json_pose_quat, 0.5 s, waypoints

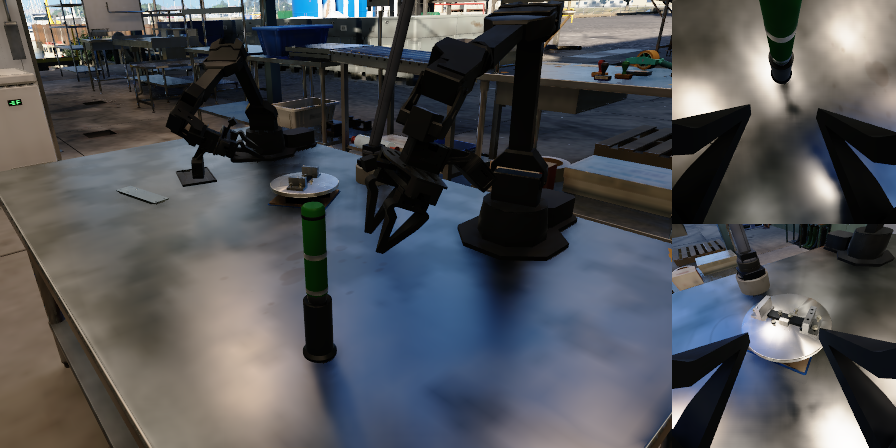R 321 -75 122, -77 44 -47, 50 87 -1, 64. L 505 533 169, 33 -19 -93, -50 -87 0, 60. Camera 915 945 438, -58 -71 -40, -77 64 -3
{"right": {"position": [0.321, -0.075, 0.122], "rotation": [0.499, -0.225, -0.827, -0.129], "gripper": 0.064}, "left": {"position": [0.505, 0.533, 0.169], "rotation": [0.048, 0.948, -0.252, 0.186], "gripper": 0.060}}

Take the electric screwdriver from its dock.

{"left": {"position": [0.551, 0.516, 0.158], "rotation": [0.052, 0.948, -0.255, 0.183]}}
